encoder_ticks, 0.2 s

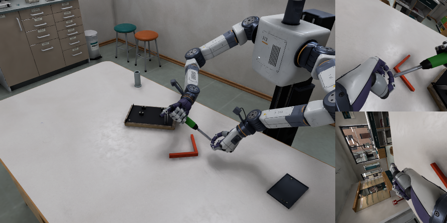R joints 59 19 -80 82 133 16 70, 663 116 238, 28 83 47, 77 9 -63, 0, tips 54 100 78, 22 34 62, 5 29 63, -11 30 68, -28 41 74. L joints 94 54 -136 121 4 -41 -172, 517 165 71, 33 -76 -56, -70 -60 40, 0, tips 18 -40 106, 19 -52 108, 6 -45 62, -10 -43 56, -22 -42 51. Torso joints 666. Base. Camera 1034 867 856, -32 -74 -59, -92 39 0
2718,2269,1135,2985,3564,2232,2849,0,54,100,78,22,34,62,5,29,63,-11,30,68,-28,41,74,3122,2663,505,3427,2098,1584,88,0,18,-40,106,19,-52,108,6,-45,62,-10,-43,56,-22,-42,51,666,0,0,2048

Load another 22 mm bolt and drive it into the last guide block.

2723,2271,1131,2987,3571,2235,2848,0,54,100,78,22,36,61,5,32,59,-11,32,64,-28,41,73,3100,2677,513,3417,2022,1600,82,0,19,-44,104,20,-49,106,6,-45,62,-10,-43,56,-21,-42,51,666,0,0,2048
